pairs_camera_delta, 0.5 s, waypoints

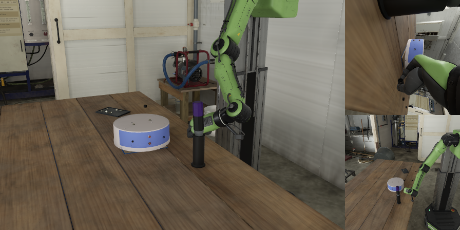R 84 78 1299, -23 35 91, -96 8 -27, 5, tips 15 32 124, 16 60 125, 7 45 66, -10 41 59. Base. Camera 508, -1 -95 -31

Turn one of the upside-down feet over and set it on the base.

position x=+114 y=-34 z=-167 rotation rx=-20.6 ry=-11.5 rz=-16.4 grip=-5 thumb thumb_x=+1 thumb_y=+5 thumb_z=-1 index index_x=+0 index_y=-4 index_z=-1 middle middle_x=+0 middle_y=+0 middle_z=+0 ring ring_x=+0 ring_y=+0 ring_z=+0 | base forward=+0 left=+0 turn_left=+0.0
